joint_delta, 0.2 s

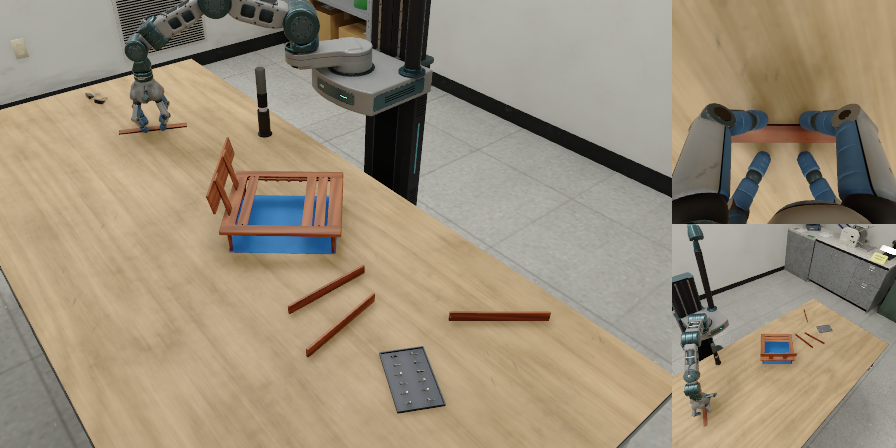R joints 26 7 65 61 1 54 37, 627 -356 781, -1 0 -100, 31 -95 0, 58, tips 0 -39 157, 38 0 157, 0 38 157, -38 0 157. Torso joints 590. Base. Camera 1350 1422 1746, -52 -60 -61, -76 65 0

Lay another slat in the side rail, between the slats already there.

R500500501499500500500504t500498500i504500500m500504500r497500500 B500500500
